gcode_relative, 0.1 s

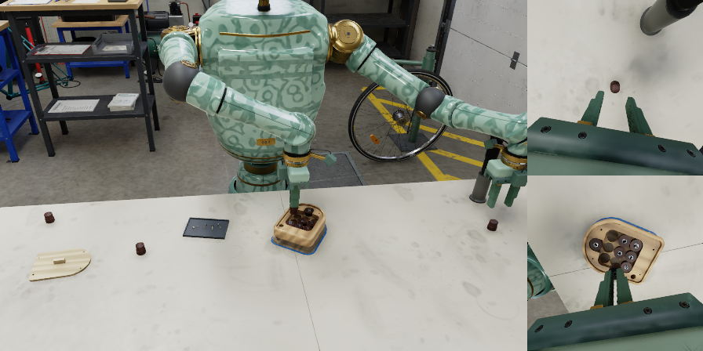R 439 42 95, 0 0 -100, 100 0 0, 7. L 499 584 93, 0 0 -100, 0 100 0, 38. Camera 1355 -145 756, -84 10 -53, 11 99 0

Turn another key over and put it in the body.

T1 G91 G1 X0.9 Y-1.1 Z-3.0 A0.0 B0.0 C0.0 S4.2
T2 G91 G1 X0.0 Y0.0 Z-4.0
